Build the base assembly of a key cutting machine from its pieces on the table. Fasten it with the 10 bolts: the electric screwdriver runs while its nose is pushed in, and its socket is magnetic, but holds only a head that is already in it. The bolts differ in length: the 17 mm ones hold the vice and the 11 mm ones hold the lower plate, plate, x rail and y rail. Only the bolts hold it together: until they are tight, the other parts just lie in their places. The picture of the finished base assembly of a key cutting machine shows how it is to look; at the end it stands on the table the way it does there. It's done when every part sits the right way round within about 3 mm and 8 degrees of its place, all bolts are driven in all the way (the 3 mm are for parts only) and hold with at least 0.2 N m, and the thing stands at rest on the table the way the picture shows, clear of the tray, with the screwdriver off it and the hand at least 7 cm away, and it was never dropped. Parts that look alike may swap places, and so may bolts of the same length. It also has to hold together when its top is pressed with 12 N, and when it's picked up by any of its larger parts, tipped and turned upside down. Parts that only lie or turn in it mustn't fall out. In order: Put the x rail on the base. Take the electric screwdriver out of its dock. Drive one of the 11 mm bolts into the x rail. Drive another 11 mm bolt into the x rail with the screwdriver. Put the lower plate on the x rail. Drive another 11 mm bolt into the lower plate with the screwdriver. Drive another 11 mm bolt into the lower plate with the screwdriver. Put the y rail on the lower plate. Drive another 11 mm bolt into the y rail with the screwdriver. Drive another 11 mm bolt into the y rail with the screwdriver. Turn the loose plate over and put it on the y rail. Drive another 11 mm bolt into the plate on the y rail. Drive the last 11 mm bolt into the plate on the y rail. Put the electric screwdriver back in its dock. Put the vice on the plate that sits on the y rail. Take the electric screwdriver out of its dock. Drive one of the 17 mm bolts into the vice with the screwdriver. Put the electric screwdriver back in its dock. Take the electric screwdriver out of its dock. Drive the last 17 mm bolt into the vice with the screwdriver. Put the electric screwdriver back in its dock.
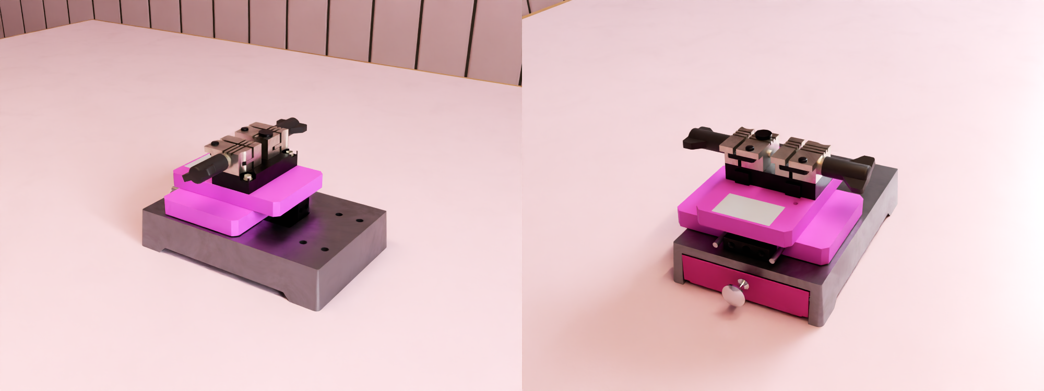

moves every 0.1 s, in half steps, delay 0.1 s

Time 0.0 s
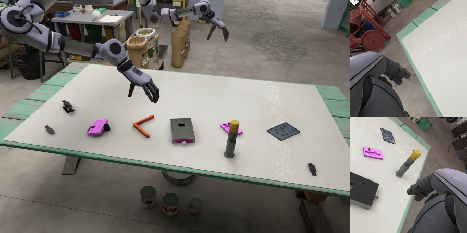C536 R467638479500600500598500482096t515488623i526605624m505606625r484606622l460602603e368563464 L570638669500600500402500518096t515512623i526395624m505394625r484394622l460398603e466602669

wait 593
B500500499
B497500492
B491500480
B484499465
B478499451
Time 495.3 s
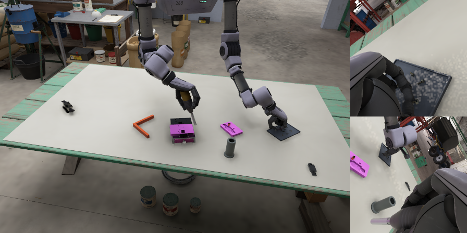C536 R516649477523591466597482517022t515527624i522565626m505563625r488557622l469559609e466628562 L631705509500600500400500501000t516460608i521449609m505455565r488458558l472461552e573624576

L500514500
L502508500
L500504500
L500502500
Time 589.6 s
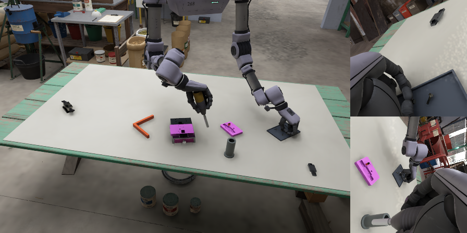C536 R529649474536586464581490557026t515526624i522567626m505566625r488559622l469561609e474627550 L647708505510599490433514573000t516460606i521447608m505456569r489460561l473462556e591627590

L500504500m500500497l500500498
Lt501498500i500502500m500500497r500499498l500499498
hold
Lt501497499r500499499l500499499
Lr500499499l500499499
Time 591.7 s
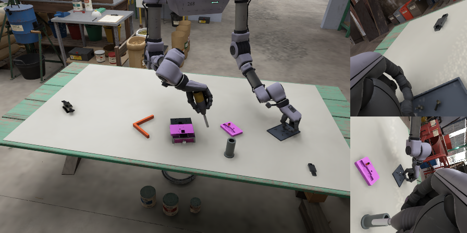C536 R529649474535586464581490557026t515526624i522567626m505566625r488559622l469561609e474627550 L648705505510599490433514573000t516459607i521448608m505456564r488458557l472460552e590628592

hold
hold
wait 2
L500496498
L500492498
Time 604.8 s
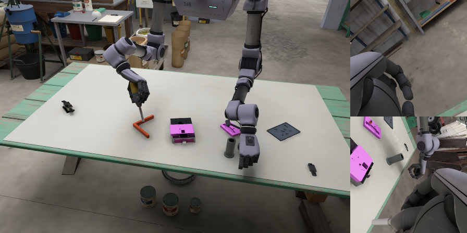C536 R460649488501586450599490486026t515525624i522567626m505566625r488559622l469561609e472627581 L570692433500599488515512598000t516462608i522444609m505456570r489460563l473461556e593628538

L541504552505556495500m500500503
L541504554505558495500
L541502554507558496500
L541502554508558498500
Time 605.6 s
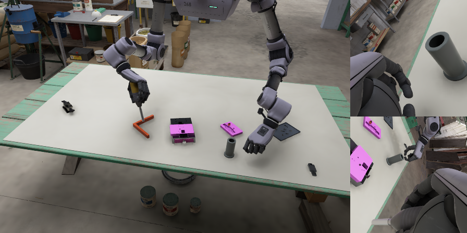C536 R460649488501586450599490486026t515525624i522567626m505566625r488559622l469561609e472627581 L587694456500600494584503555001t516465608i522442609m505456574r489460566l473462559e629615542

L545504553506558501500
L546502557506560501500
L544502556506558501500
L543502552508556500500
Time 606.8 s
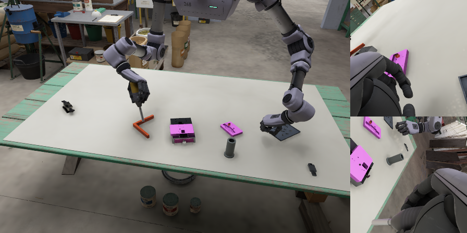C536 R460649488501586450599490486026t515525624i522566626m505566625r488559622l469561609e472627581 L615694491498600506576506435001t516465608i522442609m505456574r489460566l473462559e644603535

L543514554507558503500
L543516554505558503500
L542514550505554503500
L540510548505550503500
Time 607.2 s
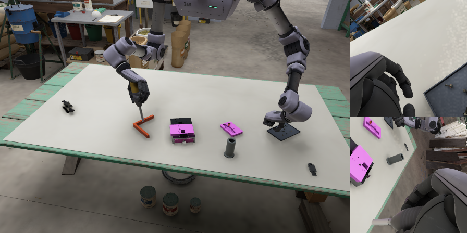C536 R460649488501586450599490486026t515525624i522566626m505566625r488559622l469561609e472627581 L624697503498599510542510410001t516465608i522442609m505456574r489460566l473462559e641606539

L532506540505540503500
L522502526502528501500
L513500513502516500500
hold
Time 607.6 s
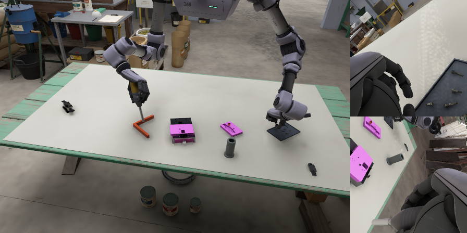C536 R460649488501586450599490486026t515525624i522566626m505566625r488559622l469561609e472627581 L631698511498599513513514402001t516465608i522442609m505456574r489460566l473462559e640607544

hold
hold
hold
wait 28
Rt506539484
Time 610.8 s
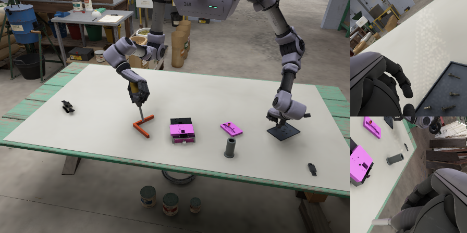C536 R460649488501586450599490486026t515525624i522566626m505566625r488559622l469561609e472627581 L631698512499599514511514402001t516465608i522442609m505456574r489460566l473462559e639608544

hold
hold
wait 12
Lt500498500i500501500
L498502500500492490500t500495500i500505500
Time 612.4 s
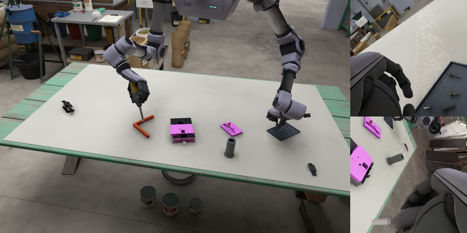C536 R460649488501586450599490486026t515525624i522567626m505566625r488559622l469561609e472627581 L631698512499599514511514402001t516465608i522442609m505456574r489460566l473462559e639608544

L496502501499482478500
L494502499498472466500t500496500i500505500
L494502499498466457500t500497500i500505500
L492502500498462455500t500497500
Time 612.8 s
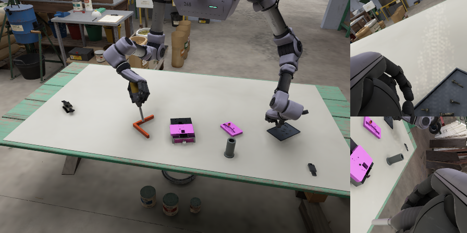C536 R460649488501586450599490486026t515525624i522567626m505566625r488559622l469561609e472627581 L631698512516598514528510405000t516460608i521447610m505456574r489460566l473462559e637609545

L492502500498462455500t501495497i500505497m500500499r500500499
L494504499497460453500t502486492i499513491m500500497r500500497l500500498
L496504499495460454500t504479485i498519484
L496504499494460456500t505478485i499520483m500500497r500500497l500500497
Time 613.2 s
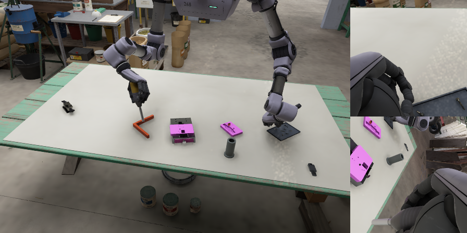C536 R460649488501586450599490486026t515525624i522567626m505566625r488559622l469561609e472627581 L631699512543588522556493417000t514457607i521450609m505456572r489460564l473462558e631614546

L496504501494460454500m500500497r500500497
L498504499494460454500t505488494i499511493m500500497r500500497l500500498
L495504497492460457500t503508506i501492506m500500497r500499498l500499498
L497506497492458457500m500500501r500499501l500500501
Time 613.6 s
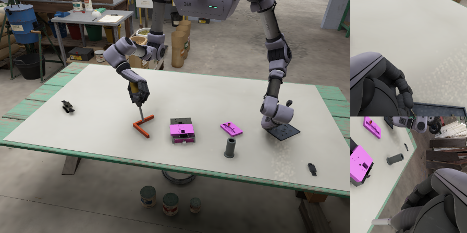C536 R460649488501586450599491486026t515525624i522566626m505566625r488559622l469561609e472627581 L631699512562571534571468438000t512449603i520458604m505456569r489460561l473462556e626617545

L499506496490458455500m500500503r500500504l500500502
L500506498489456453500m500500505l500501503
L500506498487456454500r500500503l500500503
L499506496485454454500r500500502
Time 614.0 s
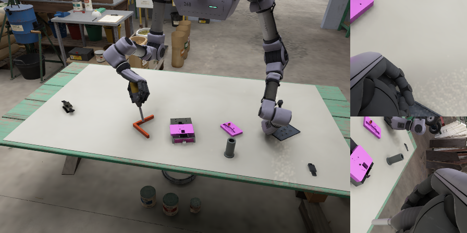C536 R460649488501586450599490486026t515525624i522567626m505566625r488559622l469561609e472627581 L631700513569551551572440465000t512452606i521454607m505456572r489460564l473462558e622619544

L500506498485452454500m500500501
L501506498485452454500m500500501
L503504497483452455500r500500501
L506506499482452457500
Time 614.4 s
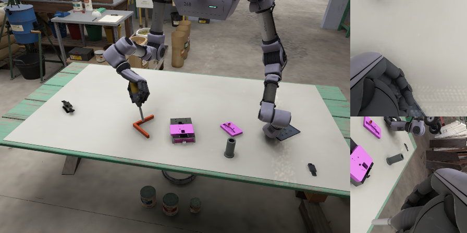C536 R460649488501586450599490486026t515525624i522567626m505566625r488559622l469561609e472627581 L631700513562535570553416496000t512452606i521454607m505457572r489460565l473462559e620620542

L510506500481450455500m500499502
L508506500483452455500
L504504501484452457500
L507504503479452455500
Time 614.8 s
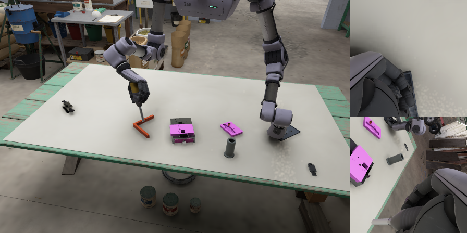C536 R460649488501586450599490486026t515525624i522567626m505566625r488559622l469561609e472627581 L631700513543529585520405523000t512453606i521456607m505458572r489460566l473462559e622619543

L513504503479450455500
L518504506481450455500
L520504508481448455500
L510504506478448460500
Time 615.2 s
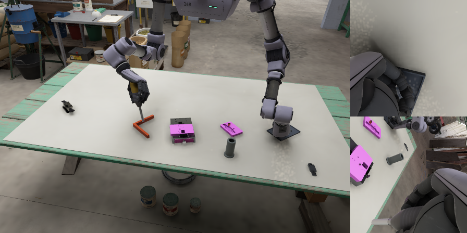C536 R460650488501586450599490486026t515525624i522567626m505566625r488559622l469561609e472627581 L632700513520535592480410539000t512453606i521455607m505457574r489460566l473462559e625618546

L504500501476450460500
L505498503474450461500
Rm500487495 L505496505473450463500
L503498505473452463500
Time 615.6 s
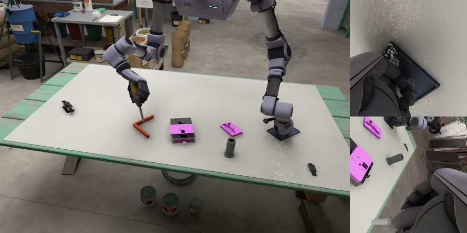C536 R460649488501586450599490486026t515525624i522567626m505566625r488559622l469561609e472627581 L632701514497550587440430538000t512453606i521454607m505457574r489460566l473462559e627616550

L503498505473452465500
Rt505539484 L501498506470450466500
L501496506467450464500
L502496508470450466500
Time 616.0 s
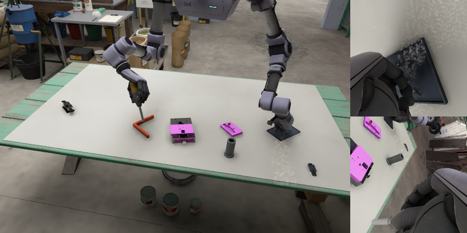C536 R460649488501586450599490486026t515525624i522566626m505566625r488559622l469561609e472627581 L632701514484570570413456524000t512453606i521454607m505457574r489460566l473462559e630613555

L500498508468450468500
L499500506466452469500
L500500508466450469500
L498500509467452471500
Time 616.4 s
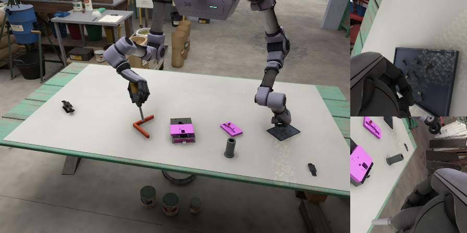C536 R460649488501586450599490486026t515525624i522566626m505566625r488559622l469561609e472627581 L632701515482588544402482496000t512453606i521454607m505457574r489460566l473462559e629612562

L498500509462450470500
L498500509463450472500
L498502509465454473500
L497508505471464480500
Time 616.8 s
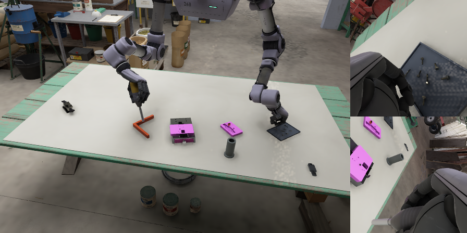C536 R460649488501586450599490486026t515525624i522566626m505566625r488559622l469561609e472627581 L632702516492599513407497463000t512453606i521454607m505457574r489460566l473462559e626612569

L495516503480476486500
L499520502490488492500
L500524500
L501522498
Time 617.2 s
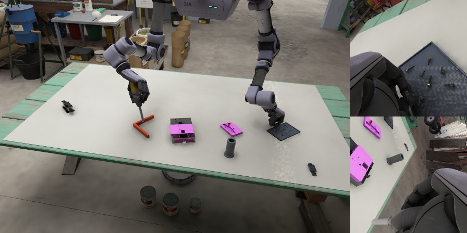C536 R460649488501586450599490486026t515525624i522566626m505566625r488559622l469561609e472627581 L632705516500600500414500449000t512453606i521454607m505457574r489460566l473462559e621614571

L503516495
L504508491
L506502490
L507498488
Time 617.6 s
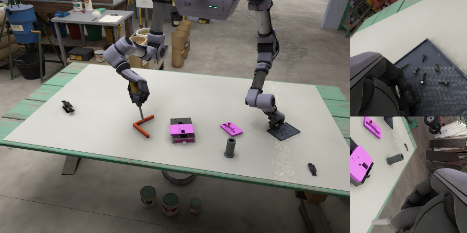C536 R460649488501586450599490486026t515525624i522566626m505566625r488559622l469561609e472627581 L633708515500600500414500450000t512453606i521454607m505457574r489460566l473462559e619615569

L507498488
L504494491
L503486493
L498470500
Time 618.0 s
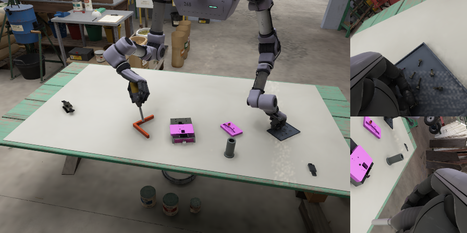C536 R460649488501586450599490486026t515525624i522566626m505566625r488559622l469561609e472627581 L634707513500600500414500450000t512453606i521454607m505457574r489460566l473462559e621615568

L496456507
L496460509
L499470506
L500484502
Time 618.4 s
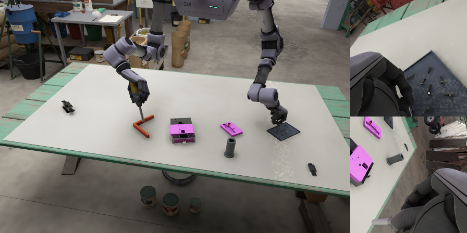C536 R460649488501586450599490486026t515525624i522566626m505566625r488559622l469561609e472627581 L634699514500600500414500450000t512453606i521454607m505457574r489460566l473462559e624612571

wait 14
Rm500487494
hold
hold
hold
Rt504539484
hold
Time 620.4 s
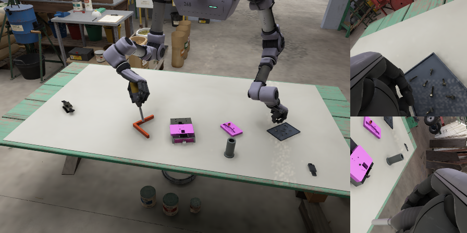C536 R460649488501586450599490486026t515525624i522566626m505566625r488559622l469561609e472627581 L634698514500600500414500450000t512453606i521454607m505457574r489460566l473462559e626611571

hold
Rt505539484
hold
Rt506539484
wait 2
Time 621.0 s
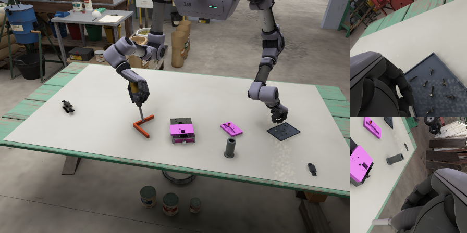C536 R460649488501586450599490486026t514525624i522566626m505566625r488559622l469561609e472627581 L634698514500600500414500450000t512453606i521454607m505457574r489460566l473462559e626611571

hold
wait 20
L500496498
L500490498
L500488498
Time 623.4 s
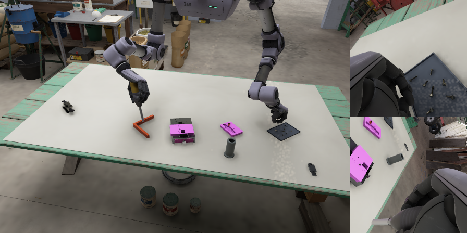C536 R460649488501586450599490486026t515525624i522566626m505566625r488559622l469561609e472627581 L634697514500600500414500450000t512453606i521454607m505457574r489460566l473462559e626611571

L500488500
L500488500
L500488500
hold
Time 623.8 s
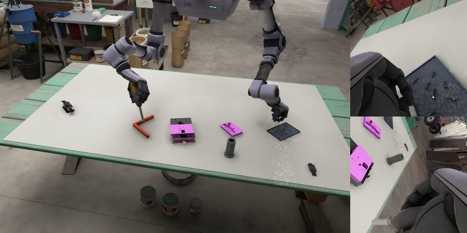C536 R460649488501586450599490486026t515525624i522566626m505566625r488559622l469561609e472627581 L634695514500600500414500450000t512453606i521454607m505457574r489460566l473462559e628610572

hold
hold
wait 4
B499497507
B496492520
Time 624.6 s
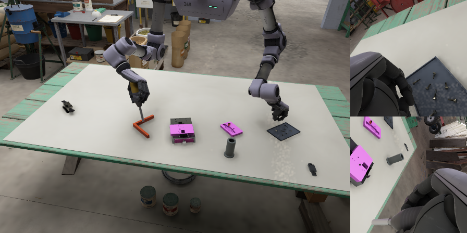C536 R460649488501586450599490486026t515525624i522566626m505566625r488559622l469561609e472627581 L634694514500600500414500450000t512453606i521454607m505457574r489460566l473462559e628609572

R498498500 B493487535
B491482547
B490477559
B489473567
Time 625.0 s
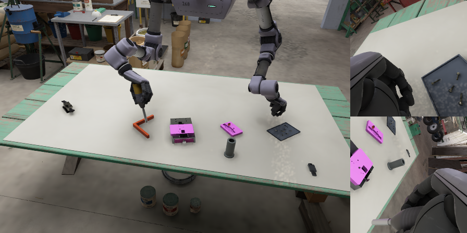C536 R465649486506586450599490495026t515525624i522566626m505566625r488559622l469561609e468627579 L636694527500600500419500442000t512453606i521454607m505457574r489460566l473462559e624609585

B488471571
B487471572
L500500498 B488472571
B489475565
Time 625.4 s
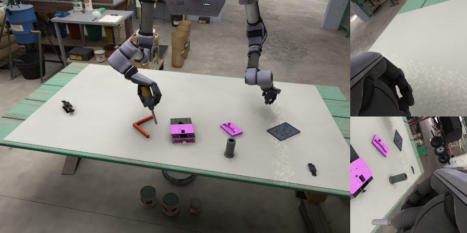C536 R475649482516586452598491516026t515525624i522566626m505566625r488559622l469561609e460627573 L634694558500600500433500426000t512453606i521454607m505457574r489460566l473462559e611609612

B491479555
B492483544
B494488531
B497494516
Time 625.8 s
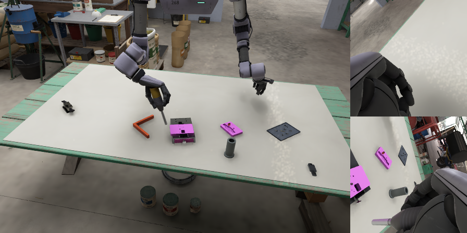C536 R484649480524586456594491532026t515525624i522566626m505566625r488559622l469561609e453627568 L627694582500600500446500416000t512453606i521454607m505457574r489460566l473462559e596609632

hold
hold
hold
hold
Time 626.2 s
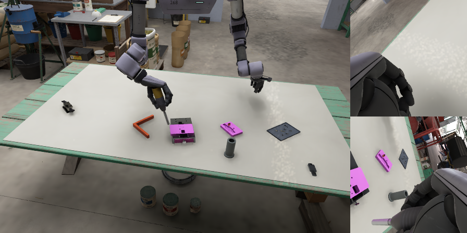C536 R486649480525586456593490535026t515525624i522566626m505566625r488559622l469561609e452627567 L626694586500600500449500414000t512453606i521454607m505457574r489460566l473462559e593609634

hold
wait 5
Rt506539483
hold
hold
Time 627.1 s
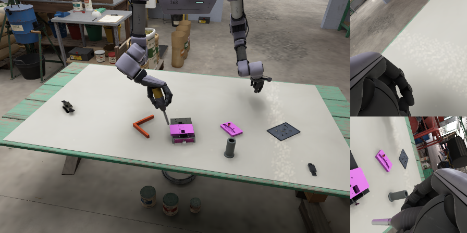C536 R486649480525586456593490535026t515525624i522566626m505566625r488559622l469561609e452627567 L626694586500600500449500414000t512453606i521454607m505457574r489460566l473462559e593609634

Rt506539484
L500500498
L499500488t503506503i501494503
L500500471t502510503i501490503
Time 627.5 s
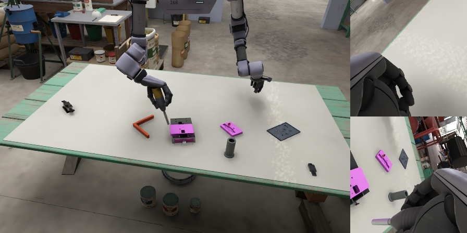C536 R486649480525586456593490535026t516525624i522566626m505566625r488559622l469561609e452627567 L626694586500600500449500414000t512453606i521454607m505457574r489460566l473462559e593610634

L503502450t502512503i501488502
L507504433t502512503
L507504416500498500500t503508502
Rt505539484 L507504408t502503500
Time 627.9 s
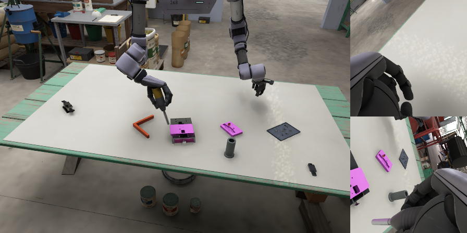C536 R486649480525586456593490535026t516525624i522567626m505566625r488559622l469561609e452627567 L627694576500600500449500414000t513462608i522444609m505457574r489460566l473462559e592615626

L508502402
L508500402
L506500402
L506500402500498500500
